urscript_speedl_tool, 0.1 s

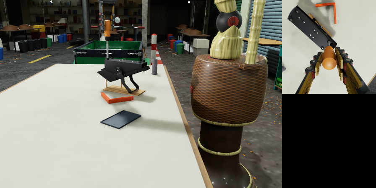R -178 49 1279, -5 100 2, -93 -3 -38, 36. Base. Camera 400, 0 31 95, 100 -1 0

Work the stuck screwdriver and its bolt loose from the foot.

speedl(in_tool([0.000, 0.000, 0.000, 0.00, 0.00, 0.00]), a=5)
rq_move(216)
set_base([0.000, 0.000, 0.00])
